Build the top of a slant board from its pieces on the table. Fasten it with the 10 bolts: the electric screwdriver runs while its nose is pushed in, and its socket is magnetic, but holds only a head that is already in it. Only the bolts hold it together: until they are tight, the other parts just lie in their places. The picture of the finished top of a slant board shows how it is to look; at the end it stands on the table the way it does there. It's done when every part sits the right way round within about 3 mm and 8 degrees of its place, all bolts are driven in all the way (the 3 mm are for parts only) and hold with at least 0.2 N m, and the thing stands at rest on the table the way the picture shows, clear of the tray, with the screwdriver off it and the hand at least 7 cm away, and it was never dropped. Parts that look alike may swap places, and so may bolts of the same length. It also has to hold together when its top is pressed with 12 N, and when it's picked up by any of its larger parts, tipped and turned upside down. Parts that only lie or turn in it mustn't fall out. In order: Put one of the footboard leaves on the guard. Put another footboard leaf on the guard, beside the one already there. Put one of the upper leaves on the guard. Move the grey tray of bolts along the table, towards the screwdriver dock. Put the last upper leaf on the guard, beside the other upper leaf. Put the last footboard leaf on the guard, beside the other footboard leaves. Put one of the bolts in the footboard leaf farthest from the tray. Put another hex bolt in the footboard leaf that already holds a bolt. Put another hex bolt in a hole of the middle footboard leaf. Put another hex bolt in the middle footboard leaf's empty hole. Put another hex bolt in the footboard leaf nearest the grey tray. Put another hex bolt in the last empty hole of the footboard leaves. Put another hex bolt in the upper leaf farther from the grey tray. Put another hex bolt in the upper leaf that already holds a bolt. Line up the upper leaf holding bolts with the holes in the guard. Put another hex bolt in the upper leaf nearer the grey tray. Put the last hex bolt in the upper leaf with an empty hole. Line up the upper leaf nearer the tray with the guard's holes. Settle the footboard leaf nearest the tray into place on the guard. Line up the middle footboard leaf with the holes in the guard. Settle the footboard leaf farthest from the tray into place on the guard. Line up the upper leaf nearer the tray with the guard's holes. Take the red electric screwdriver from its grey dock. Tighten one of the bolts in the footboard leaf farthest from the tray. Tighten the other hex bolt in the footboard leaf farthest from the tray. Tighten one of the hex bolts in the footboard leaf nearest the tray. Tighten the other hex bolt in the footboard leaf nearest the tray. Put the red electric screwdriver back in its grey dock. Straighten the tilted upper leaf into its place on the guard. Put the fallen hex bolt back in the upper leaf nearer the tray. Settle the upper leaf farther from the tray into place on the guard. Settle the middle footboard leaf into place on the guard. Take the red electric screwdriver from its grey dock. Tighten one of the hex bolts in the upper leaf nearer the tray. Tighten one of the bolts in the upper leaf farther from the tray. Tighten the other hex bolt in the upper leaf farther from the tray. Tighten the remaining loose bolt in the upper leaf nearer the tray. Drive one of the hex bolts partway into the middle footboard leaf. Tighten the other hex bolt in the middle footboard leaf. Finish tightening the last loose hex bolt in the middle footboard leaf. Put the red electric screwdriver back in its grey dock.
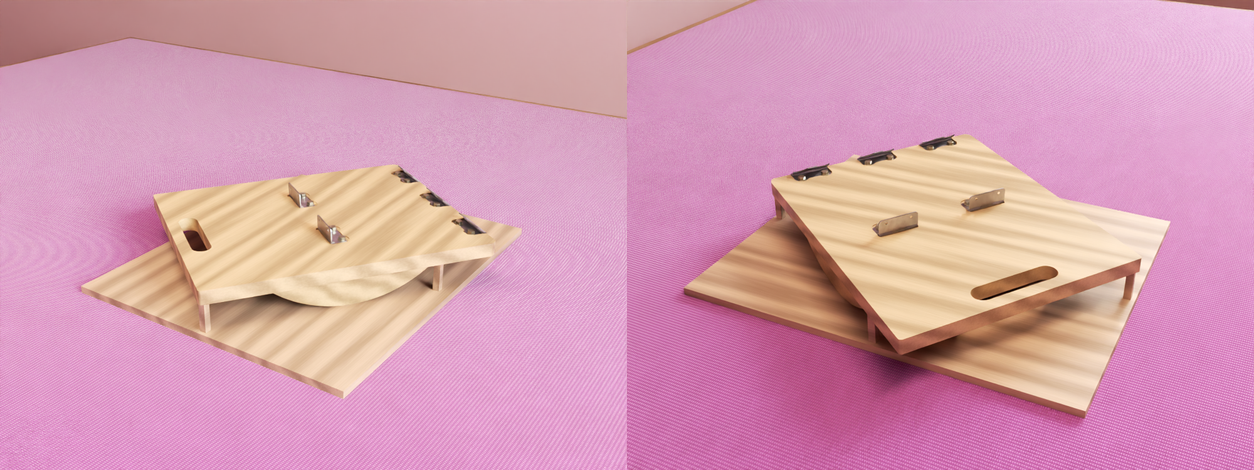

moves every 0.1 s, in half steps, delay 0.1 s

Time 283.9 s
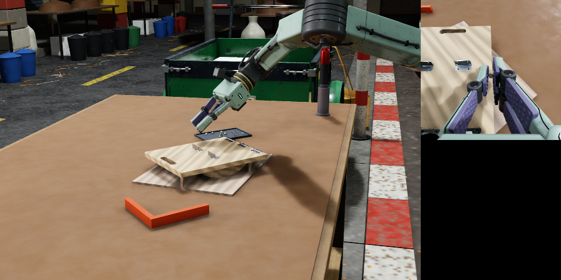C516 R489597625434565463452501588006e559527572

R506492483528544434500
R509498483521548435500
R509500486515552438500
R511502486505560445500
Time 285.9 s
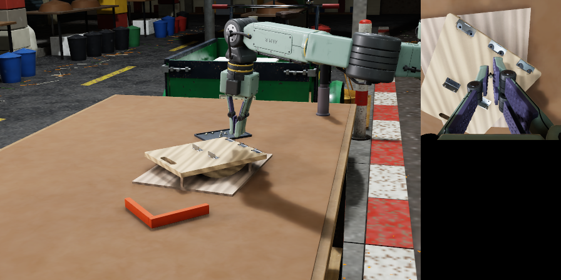C516 R513597609494599508585509448006e577542538

R527502479500584503500
R524502479501582504500
R526502481503582503500
R527502479503584503500
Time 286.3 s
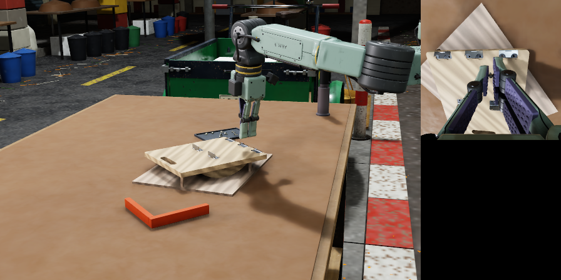C516 R519597604497599512541512410006e582546533

R527502479503584503500
R524502479503582500500
R521502479503580500500
R519506482503572500500
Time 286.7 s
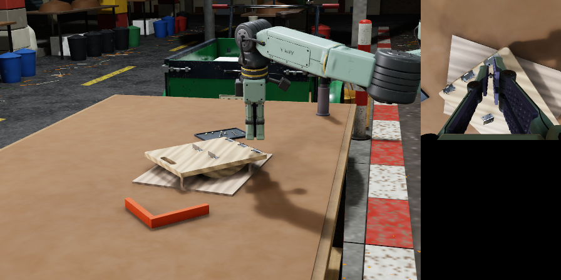C516 R524597600503599514483514403006e586551530

R514512486503558500500
R509522492500536500500
R501530496500514500500
R500524500
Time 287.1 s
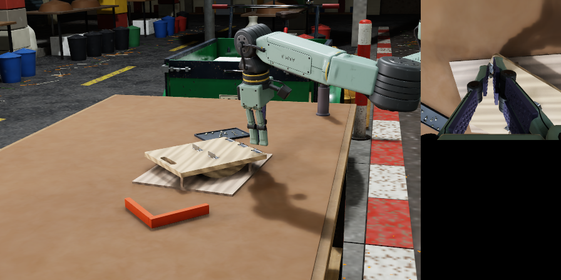C516 R527601597508599513450515415006e587554529

hold
hold
hold
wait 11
R503504500
